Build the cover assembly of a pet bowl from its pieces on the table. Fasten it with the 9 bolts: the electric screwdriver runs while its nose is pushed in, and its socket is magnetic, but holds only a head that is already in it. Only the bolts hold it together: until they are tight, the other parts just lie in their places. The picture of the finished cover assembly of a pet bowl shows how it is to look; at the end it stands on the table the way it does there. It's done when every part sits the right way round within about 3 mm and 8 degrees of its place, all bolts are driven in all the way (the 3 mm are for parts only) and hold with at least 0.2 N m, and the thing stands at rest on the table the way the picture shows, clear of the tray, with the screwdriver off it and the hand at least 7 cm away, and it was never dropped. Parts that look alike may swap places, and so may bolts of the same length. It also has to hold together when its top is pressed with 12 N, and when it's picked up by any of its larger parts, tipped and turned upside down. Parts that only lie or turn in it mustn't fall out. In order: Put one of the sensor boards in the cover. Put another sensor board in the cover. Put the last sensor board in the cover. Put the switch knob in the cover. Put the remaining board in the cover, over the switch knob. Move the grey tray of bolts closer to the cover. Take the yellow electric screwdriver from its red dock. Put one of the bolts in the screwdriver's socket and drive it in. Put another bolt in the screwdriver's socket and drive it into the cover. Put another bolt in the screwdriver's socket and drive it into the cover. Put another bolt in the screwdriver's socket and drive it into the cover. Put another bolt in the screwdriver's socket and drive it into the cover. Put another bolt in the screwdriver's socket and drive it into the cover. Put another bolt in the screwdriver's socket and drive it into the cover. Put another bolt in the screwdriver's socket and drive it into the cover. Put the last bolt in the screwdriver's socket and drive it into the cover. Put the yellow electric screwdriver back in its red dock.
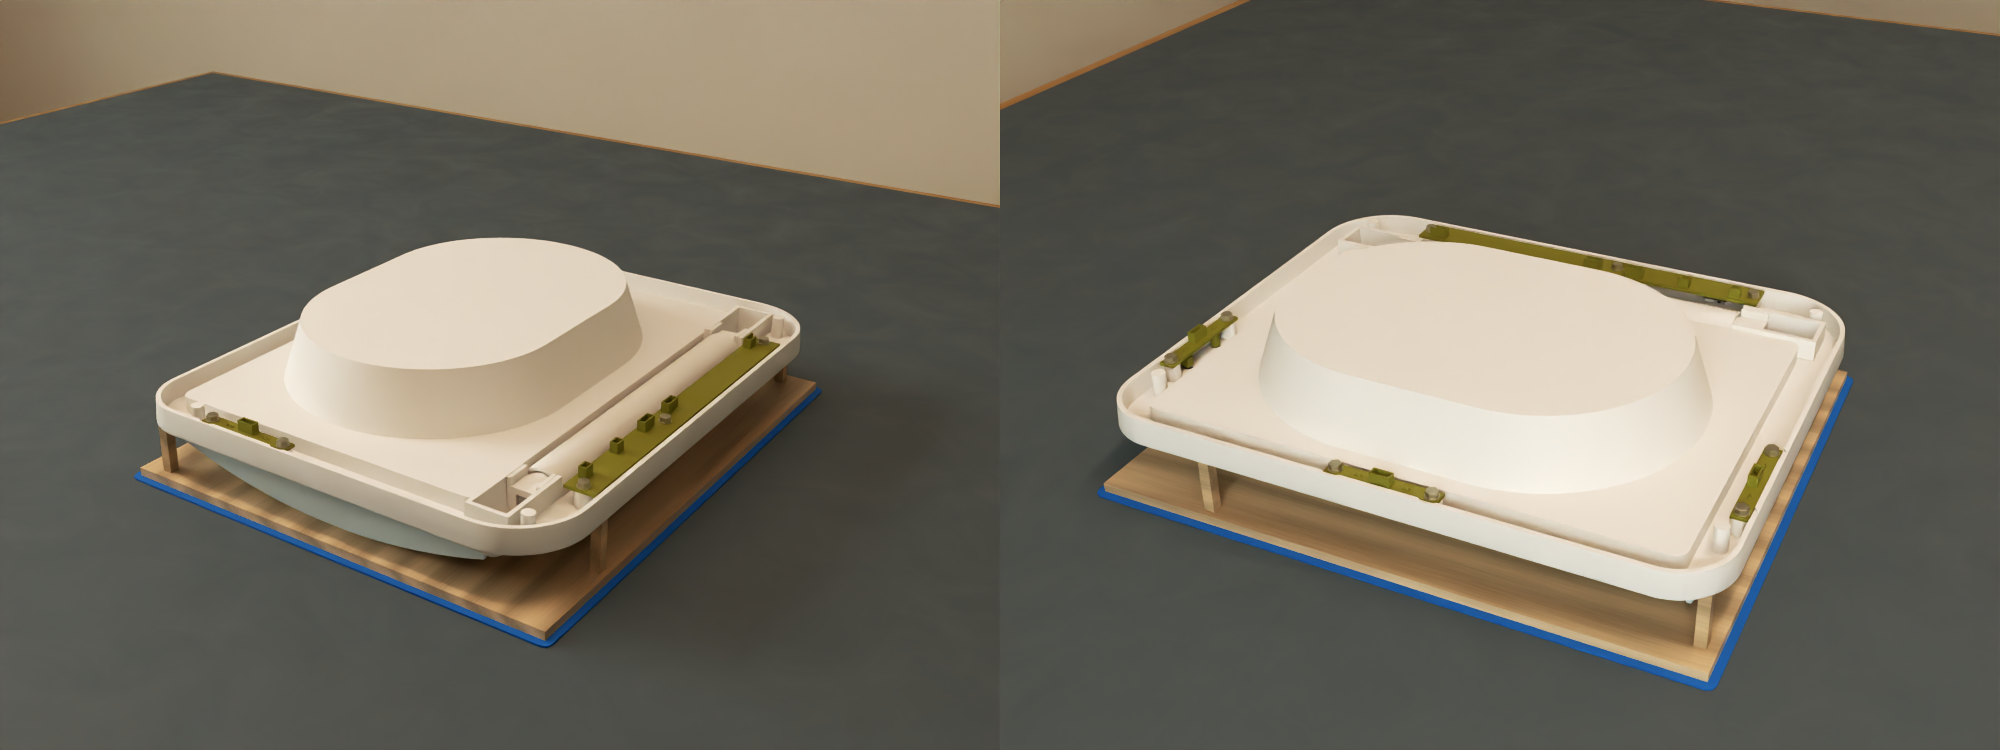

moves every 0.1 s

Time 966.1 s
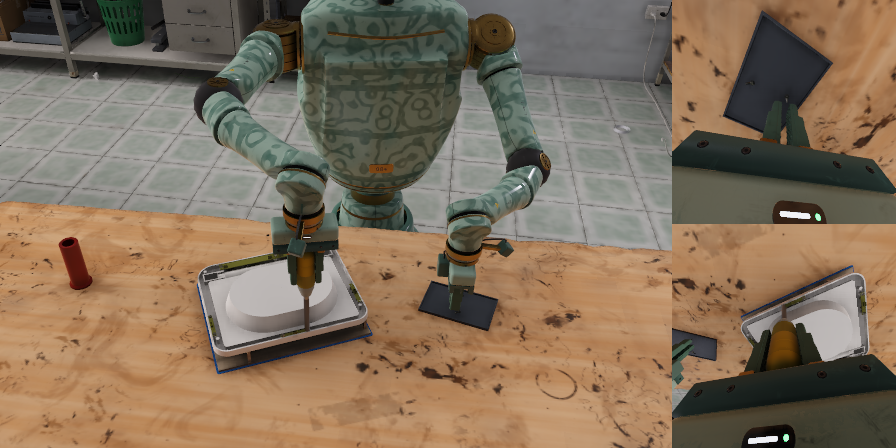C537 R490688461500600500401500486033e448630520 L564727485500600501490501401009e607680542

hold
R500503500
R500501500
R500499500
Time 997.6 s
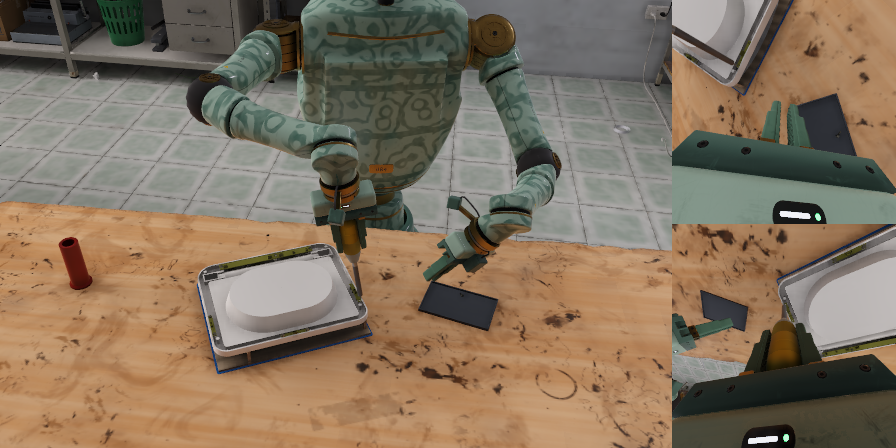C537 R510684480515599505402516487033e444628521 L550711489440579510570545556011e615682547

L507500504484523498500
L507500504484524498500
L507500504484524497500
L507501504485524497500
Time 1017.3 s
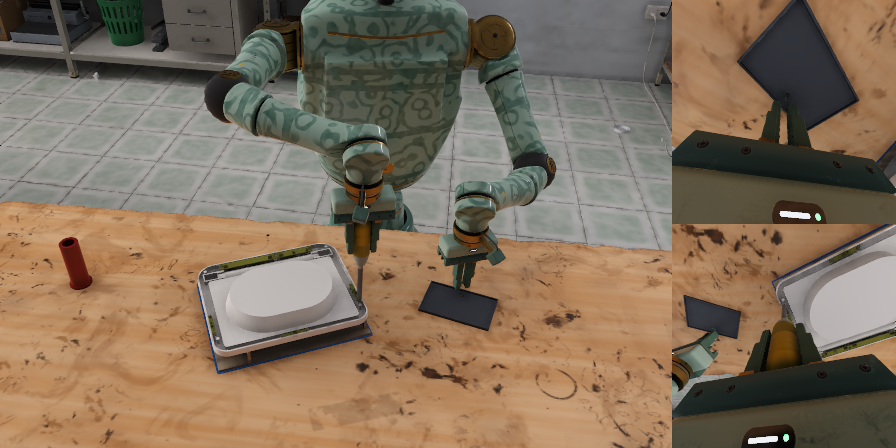C537 R515688482500600500401500487033e453626519 L570727500500600501403500476011e615688554

R500504500
hold
hold
hold
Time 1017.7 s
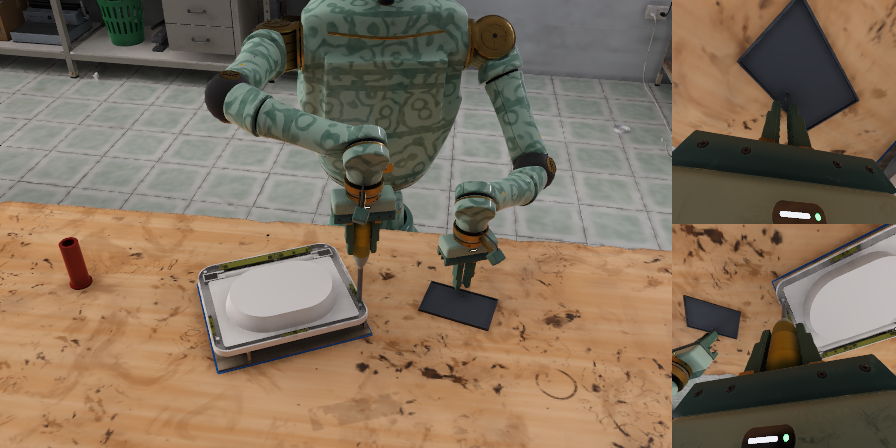C537 R515688482500600500401500486033e453626519 L570727500500600501403500476011e615688554

R500504501
hold
hold
R499503501
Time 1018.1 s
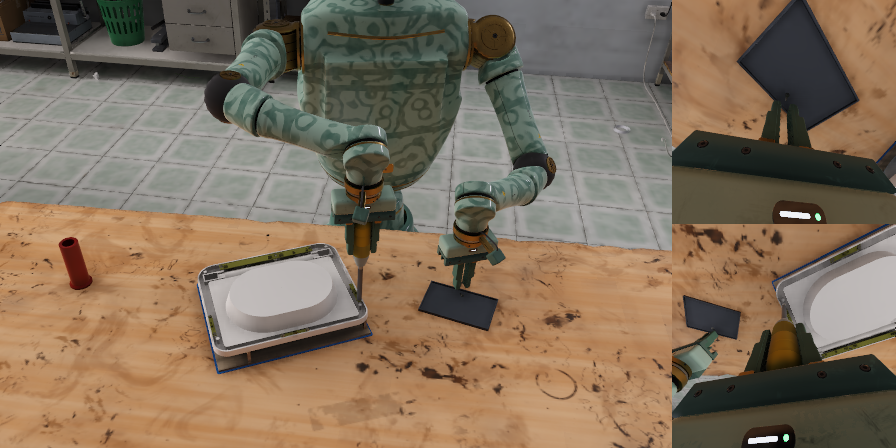C537 R515688482500600500401500486033e453626519 L570727500500600501403500476011e615688554

hold
hold
R500504501
hold
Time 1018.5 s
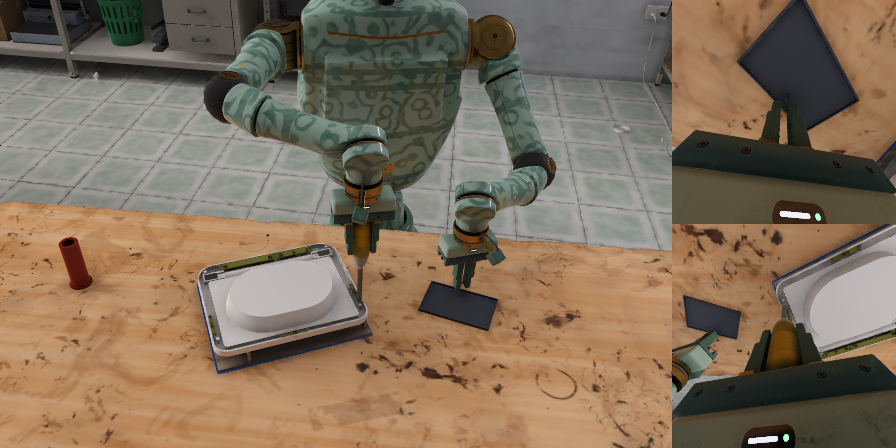C537 R515688482500600500401500486033e453626519 L570727500500600501403500476011e615688554

R500503500
R500504500
hold
hold
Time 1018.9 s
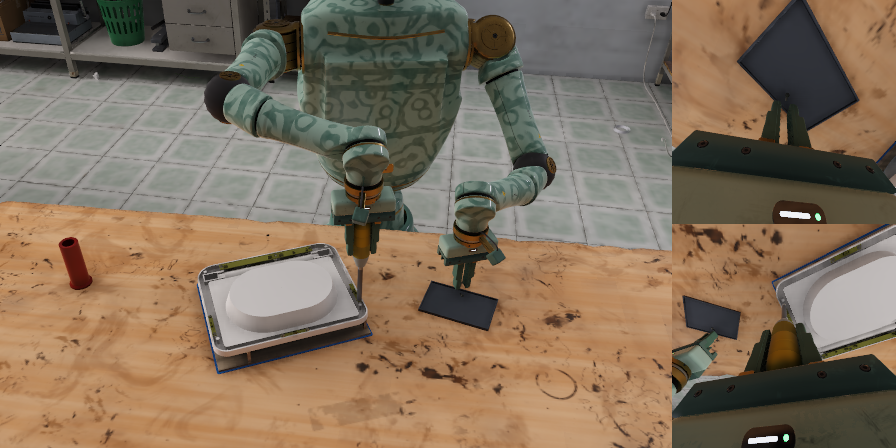C537 R515688482500600500401500486033e453626519 L570727500500600501403500476011e615688554

hold
R499504500
hold
hold
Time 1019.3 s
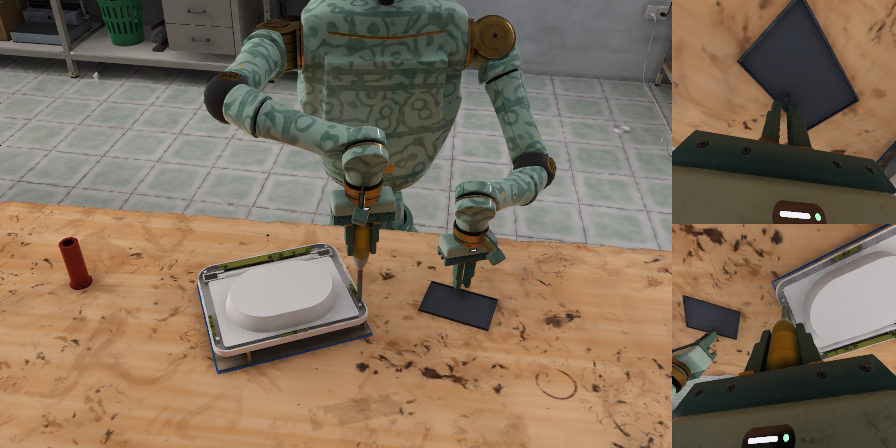C537 R515689482500600500401500486033e453626519 L570726500500600501403500476011e615688554

hold
hold
hold
hold
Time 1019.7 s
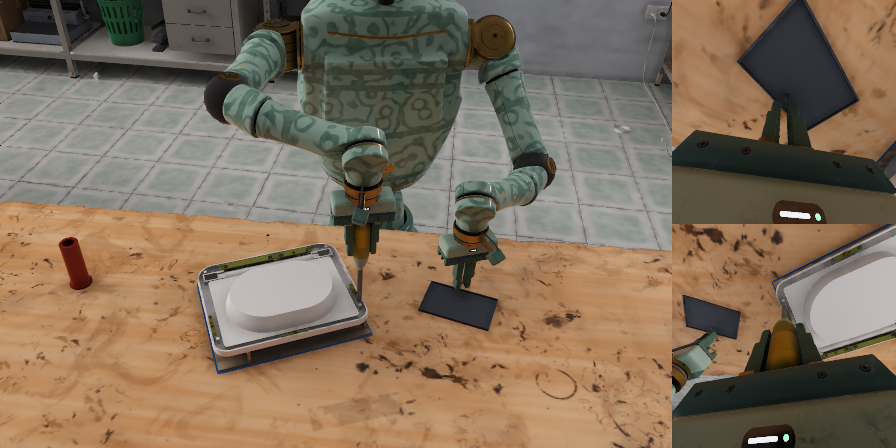C537 R515689482500600500401500486033e453627519 L570727500500600501403500476011e615688554

hold
R500502500
R500499500
R500498500
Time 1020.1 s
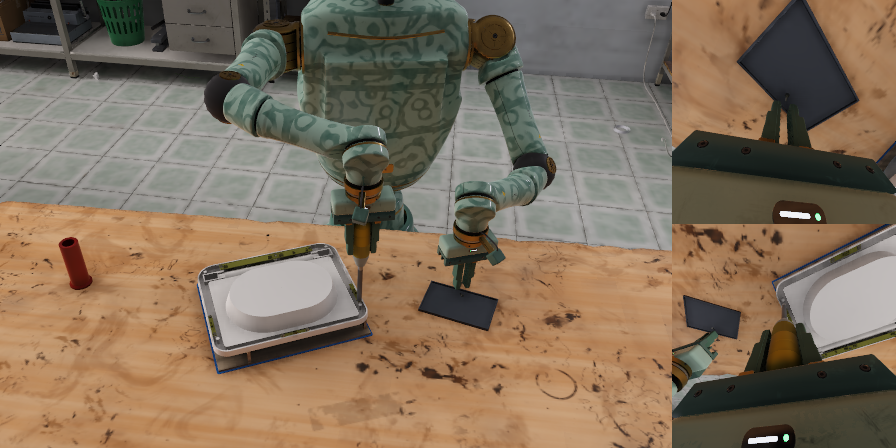C537 R515688482500600500401500486033e453626519 L570727500500600501403500476011e615688554

R500498500
hold
hold
hold
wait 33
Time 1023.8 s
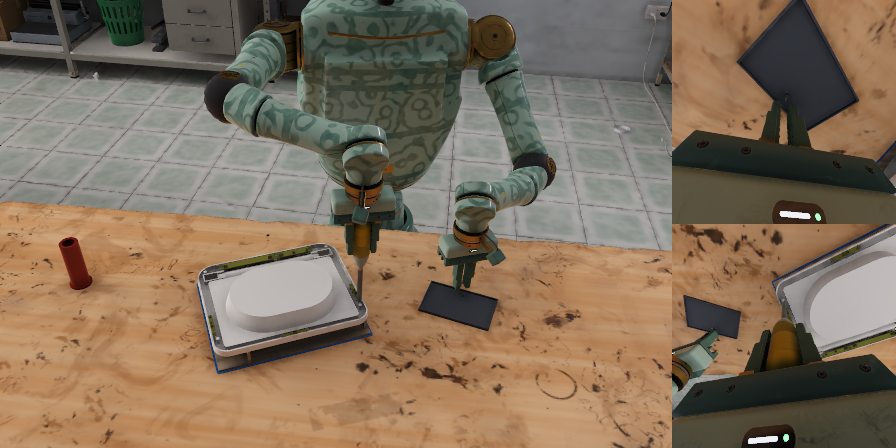C537 R515688482500600500401500486033e453626519 L570727500500600501403500476011e615688554

hold
hold
hold
hold
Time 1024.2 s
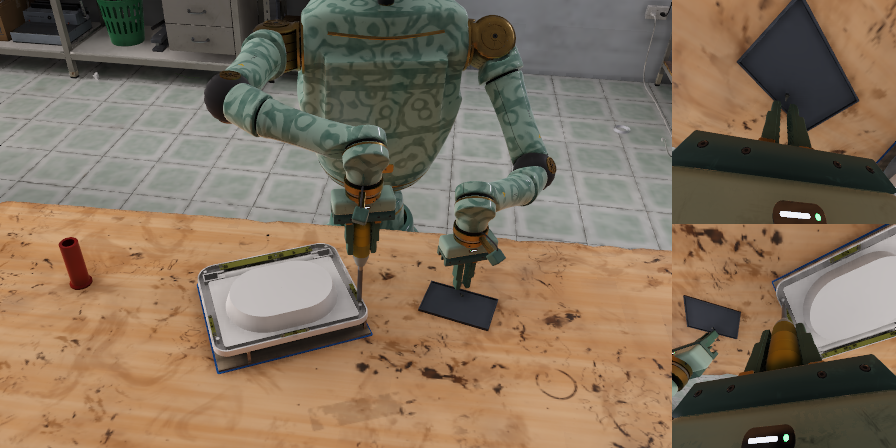C537 R515688482500600500401500486033e453626519 L570727500500600501403500476011e615688554

hold
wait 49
L500500500
L500501498
L500502496
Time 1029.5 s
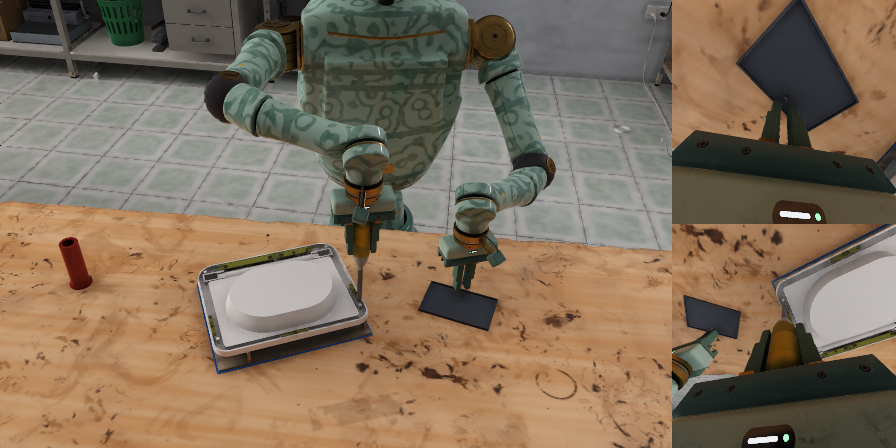C537 R515688482500600500401500486033e453626519 L570727500500600501403501476011e615688554

L501503494
L501505493
L501506494
L502505496
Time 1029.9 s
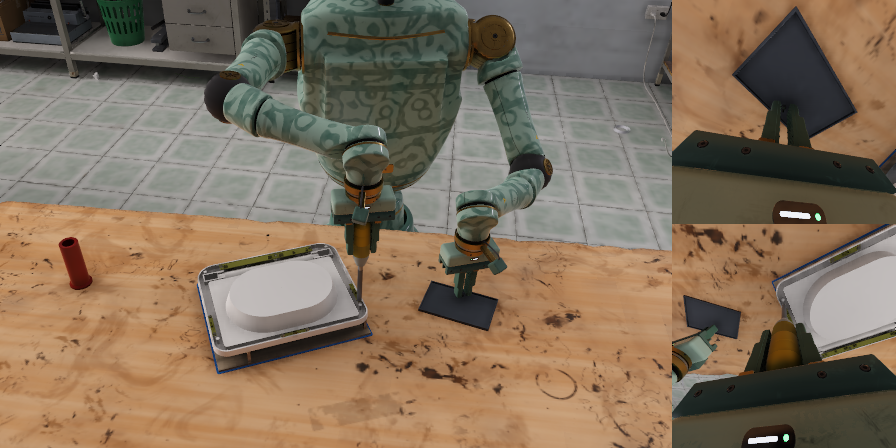C537 R515688482500600500401500486033e453626519 L570730497500600501403501476011e613689553

L501504498
L500503499
L500503500
L500502500
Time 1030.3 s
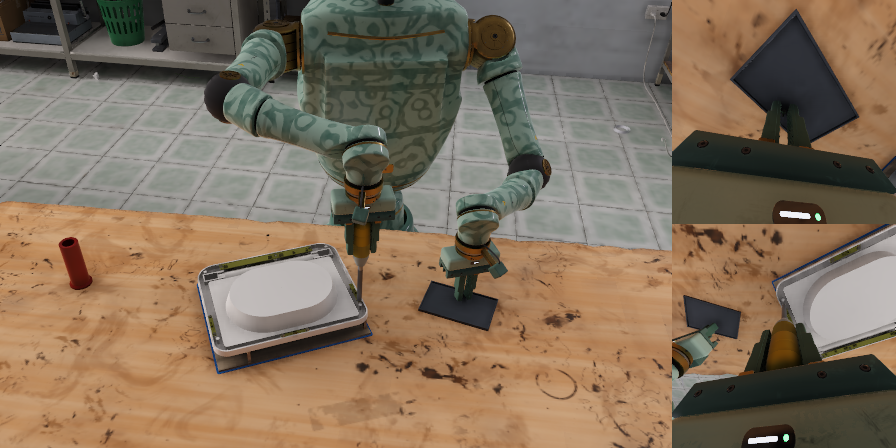C537 R515688482500600500401500486033e453626519 L571731496500600501403501476011e612689553

L500501500
hold
hold
L500501500500500500496
hold
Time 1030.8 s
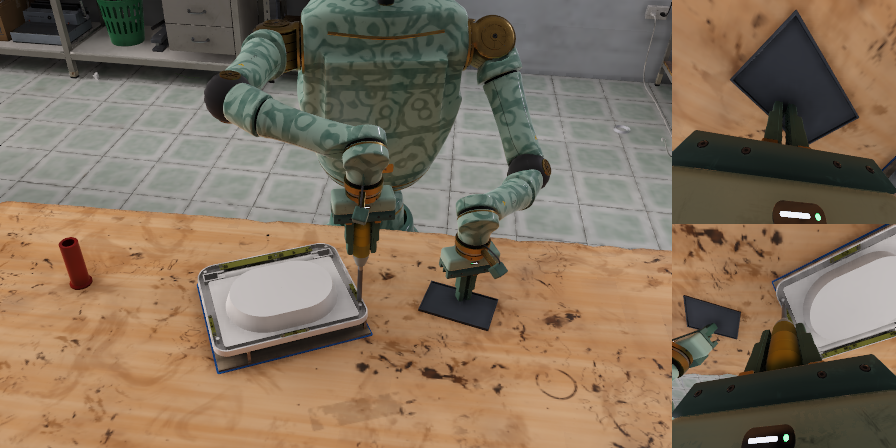C537 R515688482500600500401500486033e453626519 L571731496500600501403500476007e612689553

hold
hold
L500500500500500500497
hold
L499499498
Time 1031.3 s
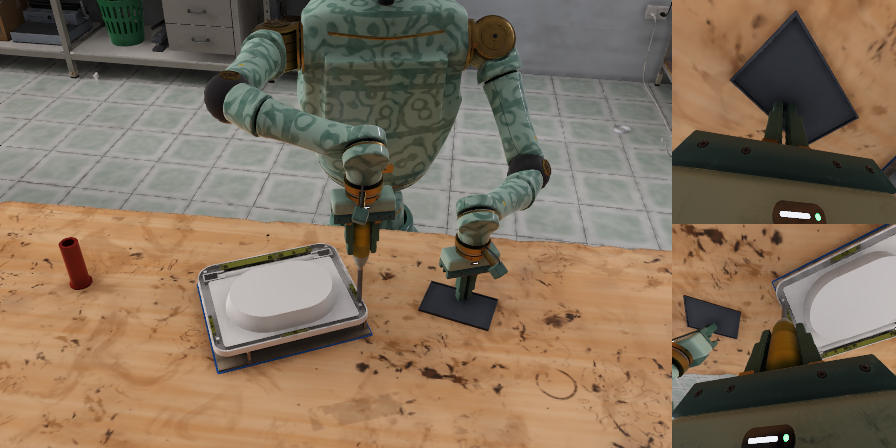C537 R515688482500600500401500487033e453626519 L571731496500600501403501476006e612689553

L497499496
L497499495
L498499495
R500498500499500500500 L498500495
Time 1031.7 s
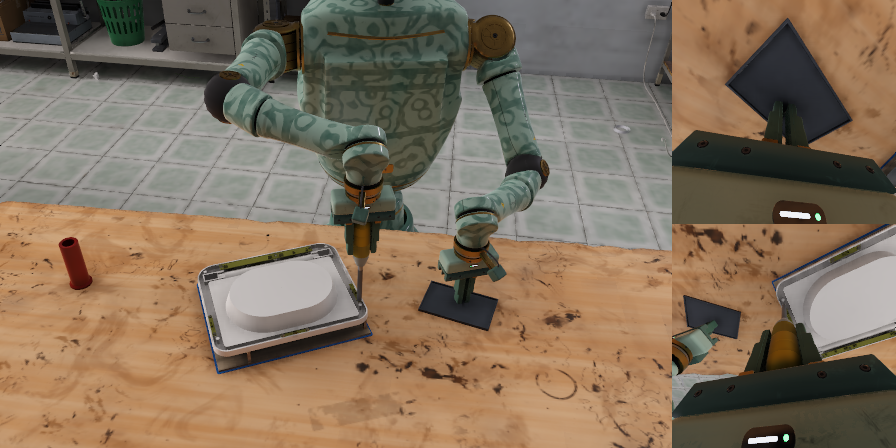C537 R515688482500600500401500486033e453626519 L570731493500600501403501476006e610688552

L499500497
L500500499
L500500499
L499500500500500500505
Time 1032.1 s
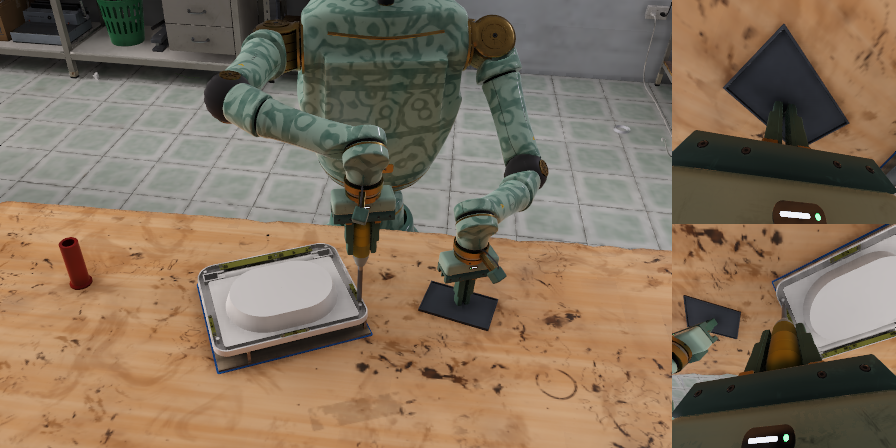C537 R515688482500600500401500486033e453626519 L569731492500600501403501476006e610688551

hold
hold
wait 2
L500500503
L499500506
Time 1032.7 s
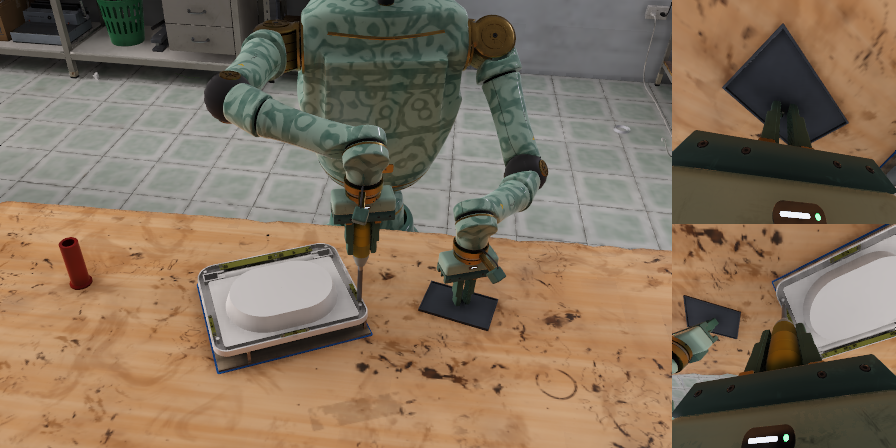C537 R515688482500600500401500486033e453626519 L569731493500600501403501476011e610688551

L499499507
L499499507
L499500506
L499501506
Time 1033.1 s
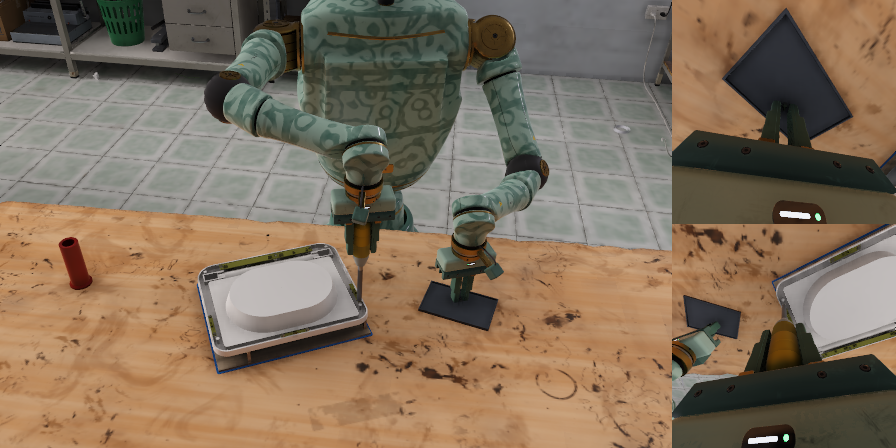C537 R515688482500600500401500486033e453626519 L569731495500600501403501476011e611689552

L499500505
hold
L500501502
L500501502500500500489
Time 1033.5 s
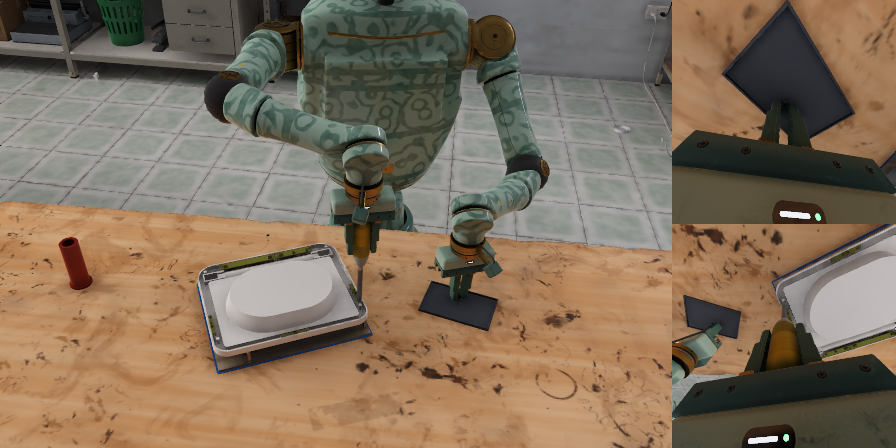C537 R515688482500600500401500486033e453626519 L568731496500600501403500476011e611689553

hold
hold
hold
hold
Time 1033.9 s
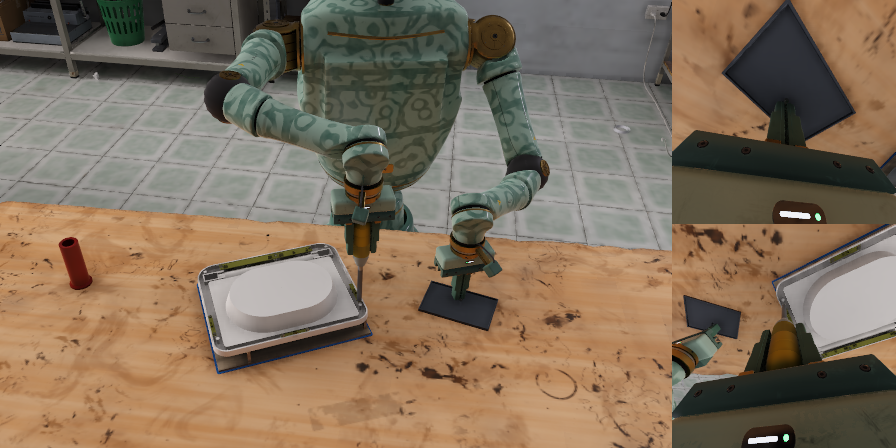C537 R515688482500600500401500486033e453626519 L568731497500600500403500476002e611689553

hold
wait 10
L500498501
R500497500 L500495500500499500500
R500494500 L499490499500495501500
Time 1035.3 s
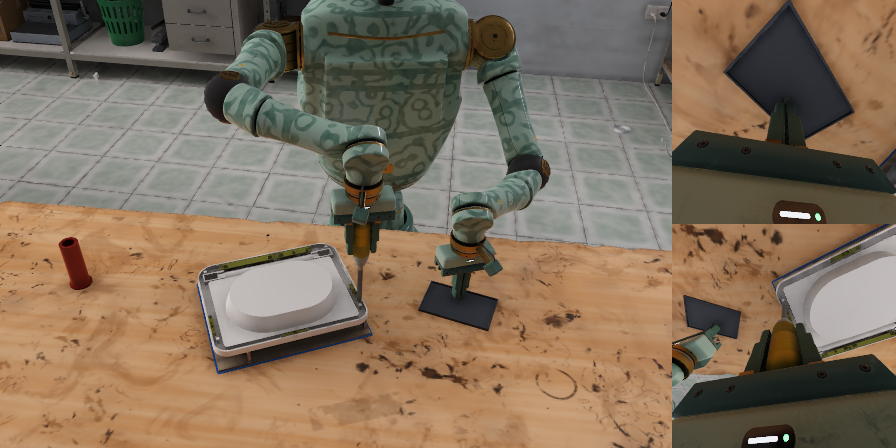C537 R515688482500600500401500486033e453626519 L568730497500600501403500475002e612689553

R500490500 L498488500501490502500e500497497
R500488501499500499500 L498489501502483503500
R500489503500500498500 L496492500502476504500
R500488505500500493500 L495494499503473504500
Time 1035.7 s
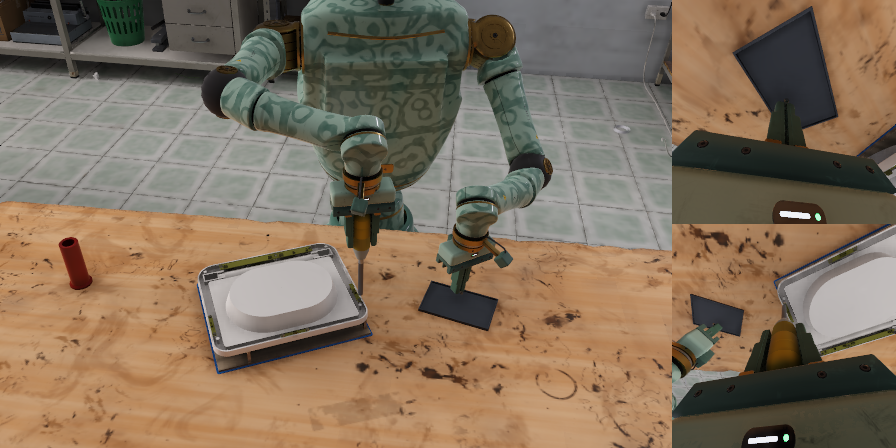C537 R515683482503600499401503486033e452624519 L567726496495600502415497448002e612688552

R501487509500500486500 L495495499504472504500
R502487513499500479500 L494495500504472504500e499500500
R504488516498500475500 L495496500504472504500
R506493515497500476500 L495497499505472504500
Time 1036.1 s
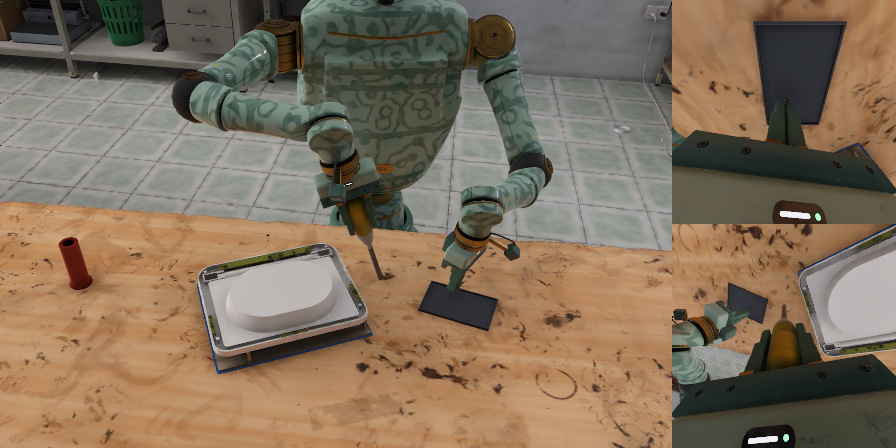C537 R516678488534594497407533486033e437628524 L565724496487599505445497416002e612687551

R508500512496500480500 L495497498505472504500
R509504508497500486500 L494497498506472504500
R508507505499500493500 L494498499506472504500e498501500
R506507502 L495498499507472503500
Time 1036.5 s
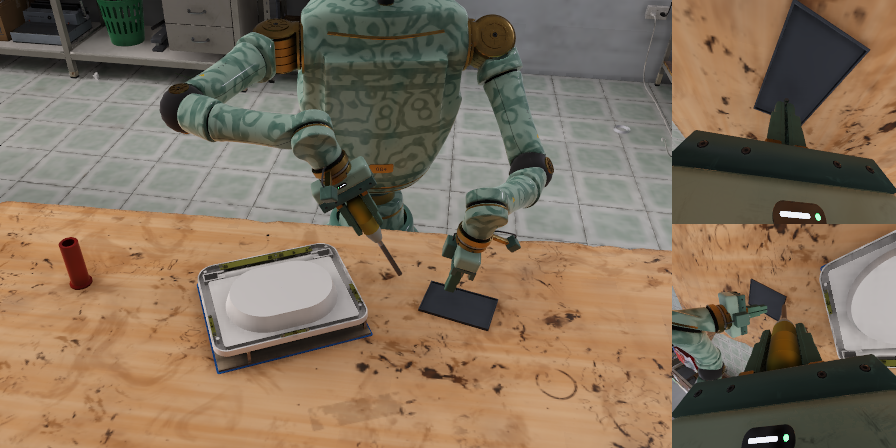C537 R520680490549587494414548484033e429637528 L562723495480598506480502402002e612686551

R504506501 L494499498508472503500
L494499498508473503500
L494499499508472504500
L494498499508472503500e498502501
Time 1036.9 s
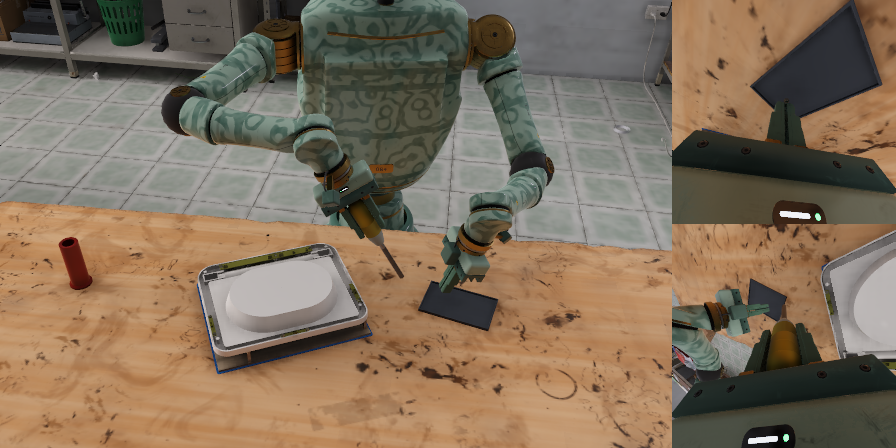C537 R521682490549587494414548485033e430638528 L559723494471595508528516405002e612686550

L494499499509473503500
R500499500 L493500498510474503500
L494499498511473503500
L493498498511473503500
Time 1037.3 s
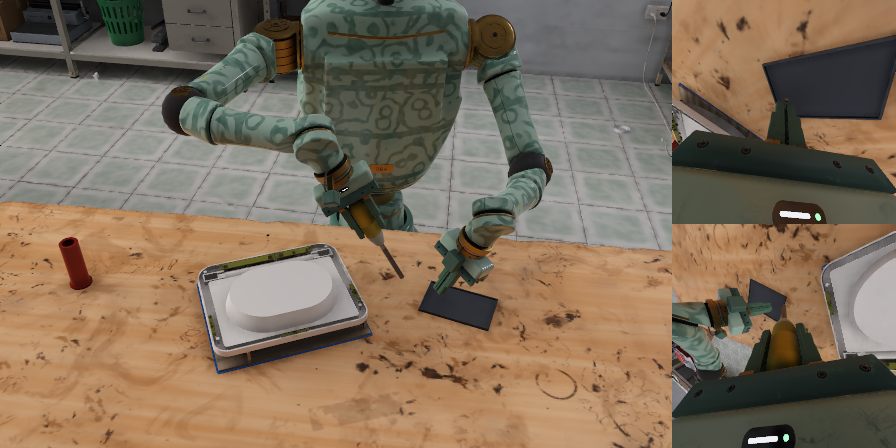C537 R521682490549587494414548485033e430638528 L557723493464593509558530424002e611686550

L494499498511474503500
L494499498511474503500e497502500
L494499497512474503500
L493500498513474503500
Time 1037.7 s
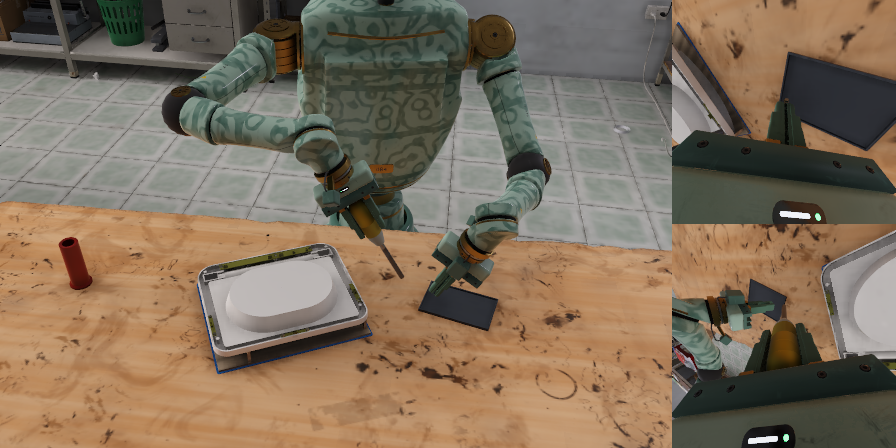C537 R521682490549587494414548485033e430638528 L554723491456589509580544459002e611686550

L493499498513475503500
L493499499514475502500
L493498499514475502500
L493498499515475503500
